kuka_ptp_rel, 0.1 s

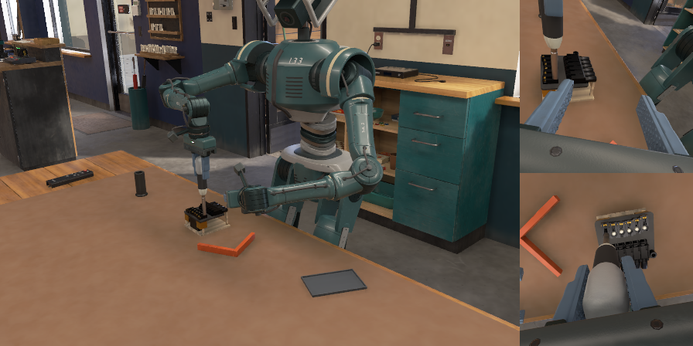R joints 74 25 -84 103 76 -93 76, 413 -54 202, 0 -1 -100, 3 -100 1, 34. L joints 28 35 -41 84 116 -85 88, 376 90 159, -38 -87 -32, -92 40 0, 70. Torso joints 465. Base. Camera 1211 1233 722, -59 -74 -33, -77 63 -3

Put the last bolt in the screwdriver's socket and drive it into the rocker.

R: PTP_REL {A1 -3.83, A2 -1.23, A3 4.56, A4 0.13, A5 -3.34, A6 -3.49, A7 -1.66}
R: GRIP(0.3)
L: PTP_REL {A1 -0.02, A2 0.00, A3 -0.02, A4 0.11, A5 -0.05, A6 0.07, A7 0.07}
